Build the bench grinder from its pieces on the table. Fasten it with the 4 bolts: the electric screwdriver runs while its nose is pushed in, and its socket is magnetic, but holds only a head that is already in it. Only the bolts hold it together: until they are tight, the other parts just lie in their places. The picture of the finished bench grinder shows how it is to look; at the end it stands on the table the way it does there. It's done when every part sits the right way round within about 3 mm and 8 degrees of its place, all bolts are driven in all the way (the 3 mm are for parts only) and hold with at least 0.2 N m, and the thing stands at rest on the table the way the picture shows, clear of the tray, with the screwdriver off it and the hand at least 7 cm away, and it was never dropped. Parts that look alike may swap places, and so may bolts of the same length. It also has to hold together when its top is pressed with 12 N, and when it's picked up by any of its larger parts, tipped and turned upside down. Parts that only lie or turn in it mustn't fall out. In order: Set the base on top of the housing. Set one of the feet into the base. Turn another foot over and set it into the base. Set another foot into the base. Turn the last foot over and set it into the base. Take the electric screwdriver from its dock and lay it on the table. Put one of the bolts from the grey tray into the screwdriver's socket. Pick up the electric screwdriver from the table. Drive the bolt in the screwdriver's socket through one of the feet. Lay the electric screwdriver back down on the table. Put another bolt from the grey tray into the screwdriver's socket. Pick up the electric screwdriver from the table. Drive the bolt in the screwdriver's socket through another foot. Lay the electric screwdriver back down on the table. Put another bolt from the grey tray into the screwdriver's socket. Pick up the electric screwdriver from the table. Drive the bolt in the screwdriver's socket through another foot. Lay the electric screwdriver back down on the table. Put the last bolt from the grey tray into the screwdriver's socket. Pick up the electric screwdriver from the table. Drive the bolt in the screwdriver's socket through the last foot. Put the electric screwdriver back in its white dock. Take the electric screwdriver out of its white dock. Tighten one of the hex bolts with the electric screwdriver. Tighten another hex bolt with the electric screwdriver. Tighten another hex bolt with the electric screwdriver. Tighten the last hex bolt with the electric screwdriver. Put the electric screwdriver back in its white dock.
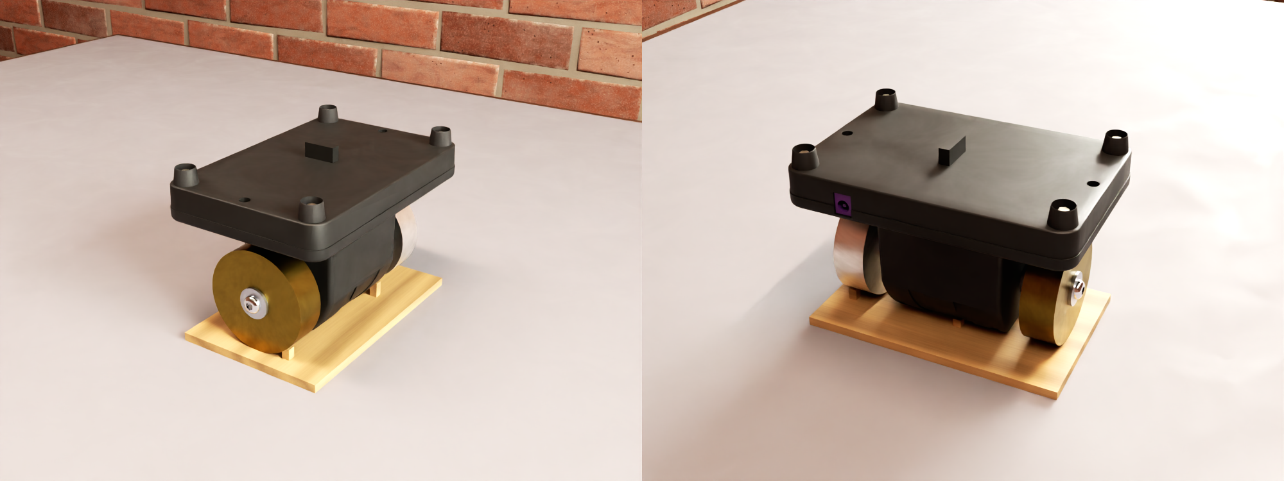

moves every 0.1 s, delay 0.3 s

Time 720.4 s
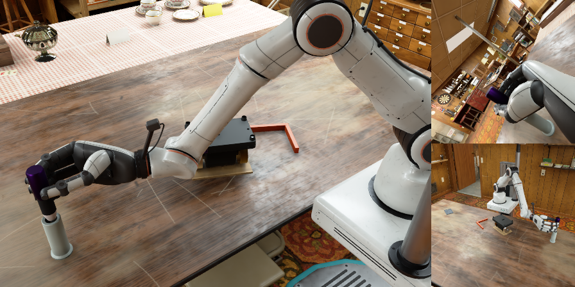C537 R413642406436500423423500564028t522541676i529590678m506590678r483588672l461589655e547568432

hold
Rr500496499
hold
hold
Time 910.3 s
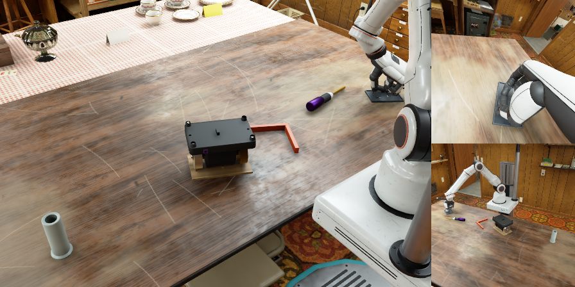C537 R653691581499598520598505479000t525559653i526576655m509564589r486561580l469559572e616562490

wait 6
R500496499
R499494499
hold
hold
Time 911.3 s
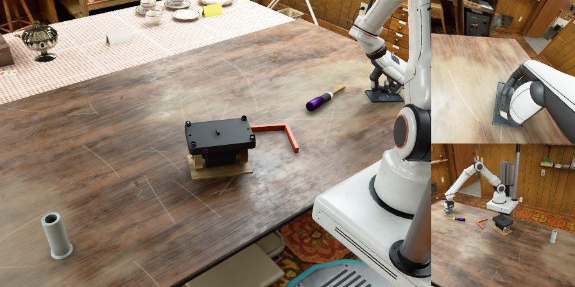C537 R653691581499598520598505479000t525559654i526576656m509564589r486561580l469559572e616562490

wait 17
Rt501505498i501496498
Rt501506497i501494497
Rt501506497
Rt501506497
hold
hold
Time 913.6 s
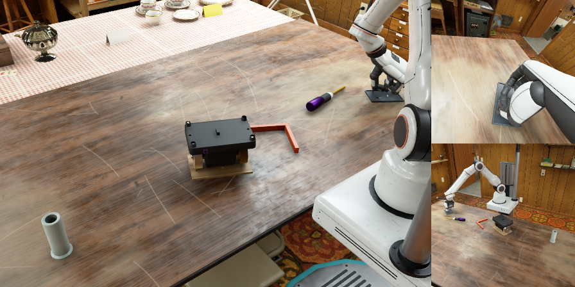C537 R652690581499598520598505479000t525559653i526576655m509564589r486561580l469559572e616562490

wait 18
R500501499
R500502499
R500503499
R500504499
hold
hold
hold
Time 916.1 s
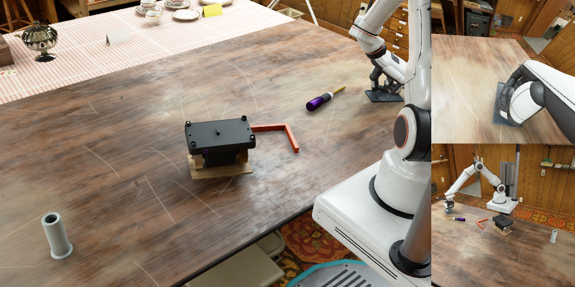C537 R652691581499598520598505479000t525559653i526576655m509564589r486561580l469559572e616562490

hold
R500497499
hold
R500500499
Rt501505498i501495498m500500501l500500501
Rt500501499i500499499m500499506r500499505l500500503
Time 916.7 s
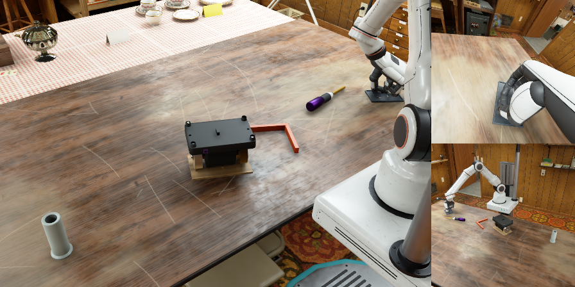C537 R652692581499598520598505479000t525560653i527576655m509564589r486561580l469559572e616562490

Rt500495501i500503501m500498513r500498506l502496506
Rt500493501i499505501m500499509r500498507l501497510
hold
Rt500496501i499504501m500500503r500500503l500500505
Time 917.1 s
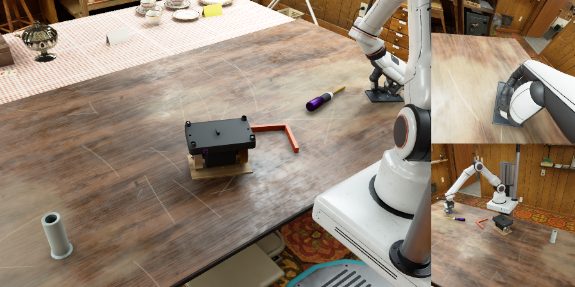C537 R652692581499598520598505479000t525559653i526576655m509563591r486560581l469559573e616562491

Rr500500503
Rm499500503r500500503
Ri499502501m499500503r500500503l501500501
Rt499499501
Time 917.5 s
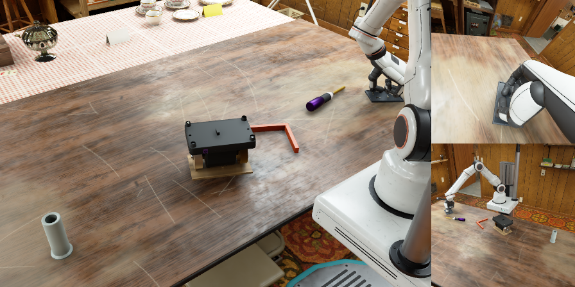C537 R652692581499598520598505479000t525553654i526580656m509562601r486558589l469556583e616562491

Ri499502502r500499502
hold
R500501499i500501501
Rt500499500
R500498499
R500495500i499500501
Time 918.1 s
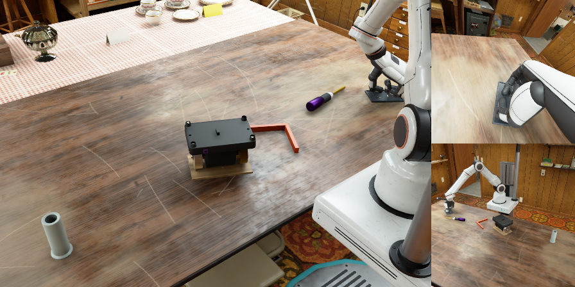C537 R652692581499598520598505479000t524552655i526582657m509561605r486557593l470556585e616562490

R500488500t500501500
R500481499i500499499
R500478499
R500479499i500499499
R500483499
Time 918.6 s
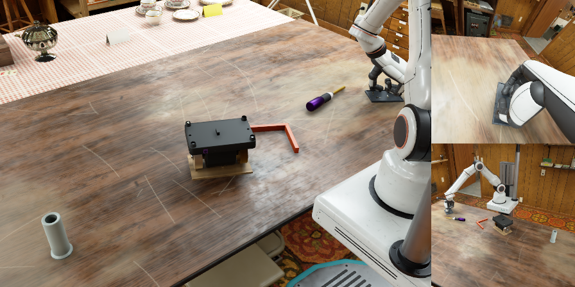C537 R652688581499598520598505480000t524551655i525583658m509561605r486557593l470556585e615560488

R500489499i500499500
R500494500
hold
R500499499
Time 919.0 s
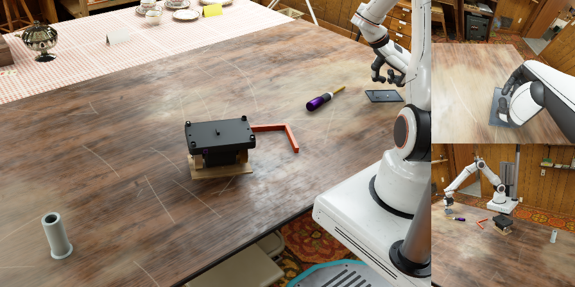C537 R652681581499598520598505479000t524552655i526582657m509561605r486557593l470556585e615558485

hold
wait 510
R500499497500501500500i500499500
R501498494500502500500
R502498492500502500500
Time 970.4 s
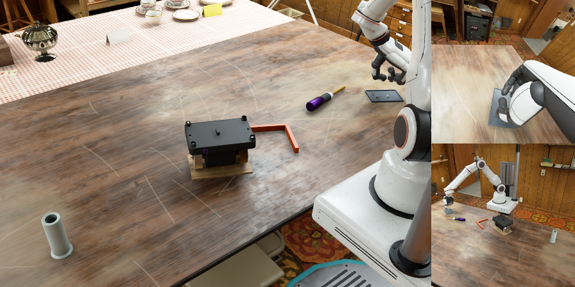C537 R652680581499598520598505479000t524552655i526582657m509561605r486557593l470556585e615558485

R502499490500503500500
R502500488500504500500t500501500
R502500488500503500500
R502501490500502500500
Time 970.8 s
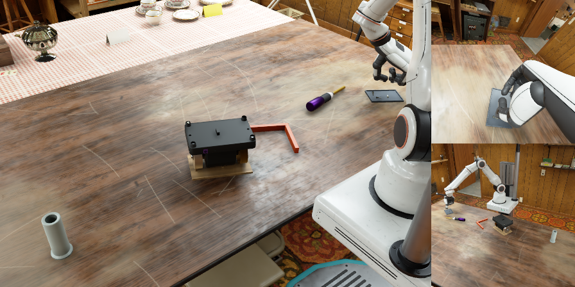C537 R653679579499598520597505477000t524552655i526582657m509561605r486557593l470556585e615557484

R501503494
R500503498500501500500
hold
hold
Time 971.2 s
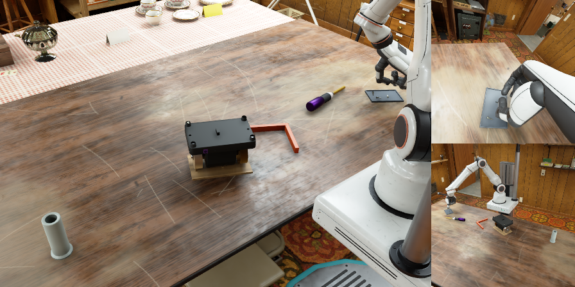C537 R654680574500598520596505473000t524553655i526582657m509561605r486557593l470556585e616556482

hold
R500499499
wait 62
R500502499
R500508498
R500514498
R500519499
